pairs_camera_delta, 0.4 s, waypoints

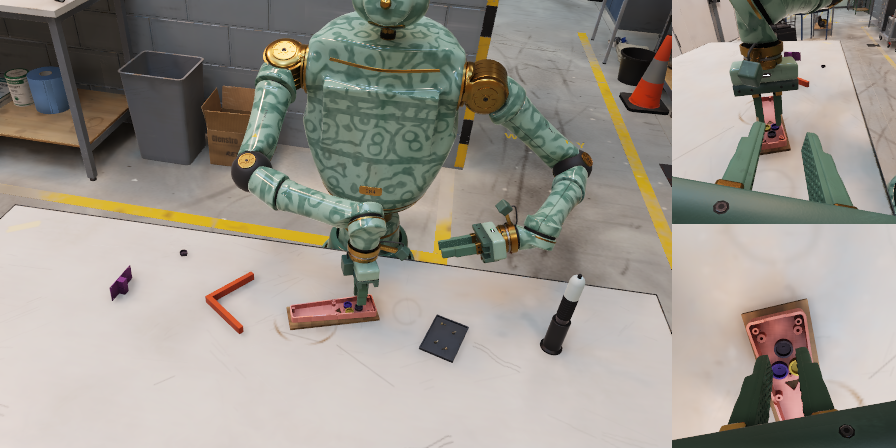R 55 162 1315, -3 80 60, 19 59 -78, 23. L 243 55 1286, -98 17 7, 1 -36 93, 35. Base. Camera 1739, 5 -79 -61

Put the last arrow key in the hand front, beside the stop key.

R: position x=+1 y=-8 z=-7 rotation rx=+0.2 ry=-0.1 rz=+0.1 | L: position x=+0 y=+0 z=+0 | base forward=+0 left=+0 turn_left=+0.0
